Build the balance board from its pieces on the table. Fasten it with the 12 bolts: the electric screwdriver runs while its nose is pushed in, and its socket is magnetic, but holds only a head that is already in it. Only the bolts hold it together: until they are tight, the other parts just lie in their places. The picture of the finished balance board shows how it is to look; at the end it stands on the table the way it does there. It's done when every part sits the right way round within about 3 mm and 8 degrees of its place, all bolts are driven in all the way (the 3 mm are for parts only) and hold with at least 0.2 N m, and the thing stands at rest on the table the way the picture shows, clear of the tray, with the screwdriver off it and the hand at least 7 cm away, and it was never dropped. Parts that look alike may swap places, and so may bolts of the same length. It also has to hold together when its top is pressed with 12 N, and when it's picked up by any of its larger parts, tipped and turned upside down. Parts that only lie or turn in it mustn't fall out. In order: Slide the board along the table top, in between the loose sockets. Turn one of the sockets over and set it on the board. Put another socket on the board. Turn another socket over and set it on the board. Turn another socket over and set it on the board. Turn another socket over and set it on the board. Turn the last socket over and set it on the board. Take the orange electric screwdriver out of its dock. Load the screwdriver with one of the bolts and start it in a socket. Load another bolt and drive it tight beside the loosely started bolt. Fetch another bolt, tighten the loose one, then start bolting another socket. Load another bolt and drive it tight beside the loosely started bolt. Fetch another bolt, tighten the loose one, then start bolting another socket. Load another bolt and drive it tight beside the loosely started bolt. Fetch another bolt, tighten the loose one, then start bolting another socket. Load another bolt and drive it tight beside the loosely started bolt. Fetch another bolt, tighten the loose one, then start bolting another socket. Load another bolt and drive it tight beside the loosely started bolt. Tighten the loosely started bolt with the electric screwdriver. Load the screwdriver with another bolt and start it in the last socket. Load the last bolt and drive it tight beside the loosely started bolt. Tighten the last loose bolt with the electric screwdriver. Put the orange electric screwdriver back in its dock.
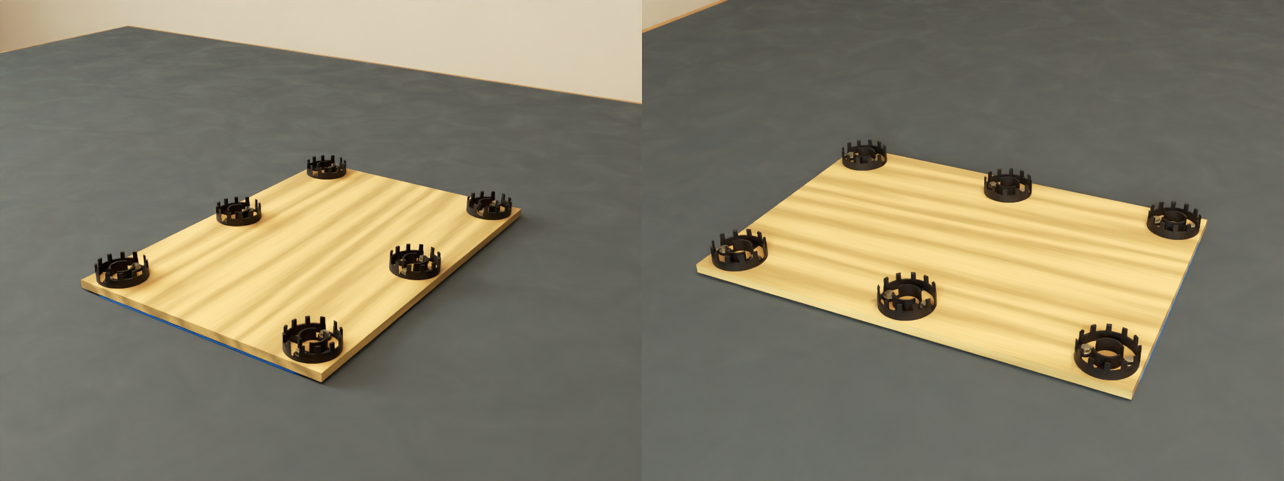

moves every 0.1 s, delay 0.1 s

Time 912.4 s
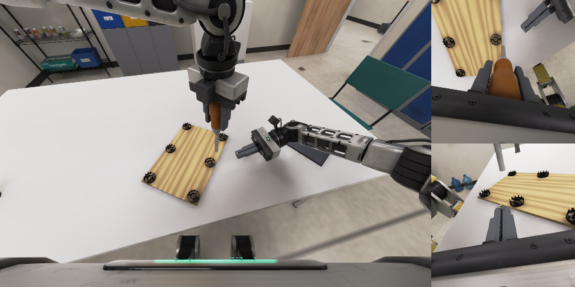C552 R519602319408519467467500594002e603559282 L504562316500600499578499437037e435494301 E500552

L530504505500504500500
L519503504
L510502502
L504500501
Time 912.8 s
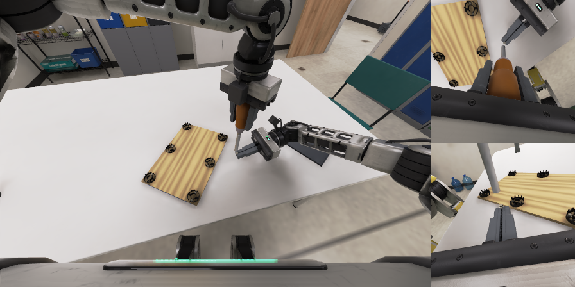C552 R519602319408519467467500594002e602559282 L518564318500600499574499433037e449497303 E500552

L501499501
L500499501
hold
hold
hold
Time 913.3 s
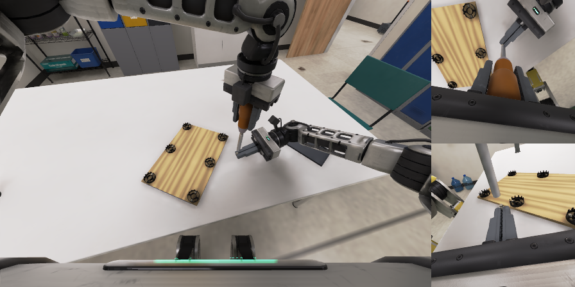C552 R519602319408519467467500594002e603559282 L519564319500600499574499433037e449498303 E500552

L501499500
hold
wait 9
L499501500
L499503500
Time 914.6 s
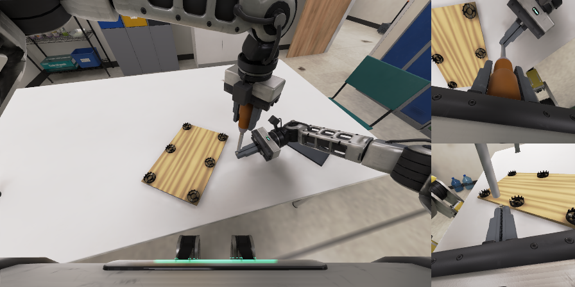C552 R519602319408519467467500594002e603559282 L519564319500600499574499433037e450498303 E500552

L499505500500501500500
L499506500
L500506500
R500499500 L500504500
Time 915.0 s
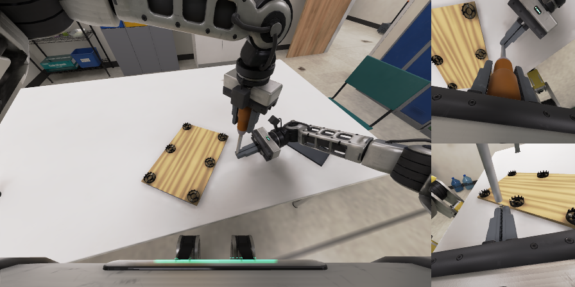C552 R519602319408519467467500594002e603559282 L519567319500600499573499432037e449499303 E500552

L500503499
L500502499
L500501500
R500500500
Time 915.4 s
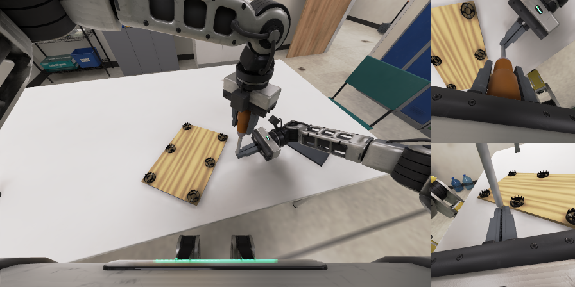C552 R519602319408520467467500594002e603558282 L519568319500600499573499432037e450500304 E500552

L500500500501499501500
L500500500501497501500
L500500500500496500500
L500500501500494499500
L500500501500493500500
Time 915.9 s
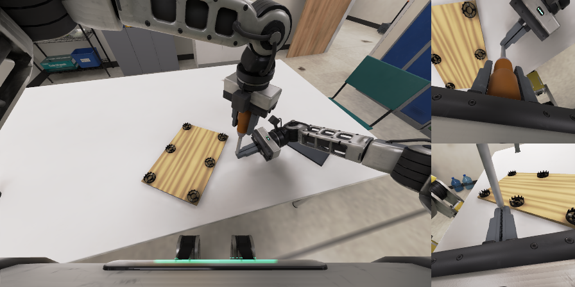C552 R519602319408520467467500594002e603558282 L519569319500600500577500436037e450499304 E500552

L499500500500493500500
L499500499500493500500
L500500499500493500500
L501501499500494500500
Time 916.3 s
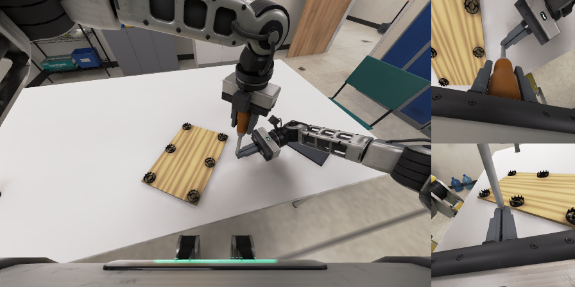C552 R519602319408520467467500594002e603558282 L518569319500600499582499443037e450499303 E500552

L501501500500494500500
L500500500500493500500e502496498
L500500500500493500500
hold
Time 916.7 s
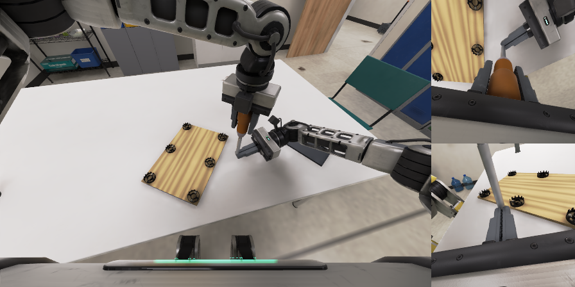C552 R519602319408519467467500594002e603559282 L519569319500600499588500452037e450498303 E500552

L500500500500502500500
L500500500500504500500
hold
hold
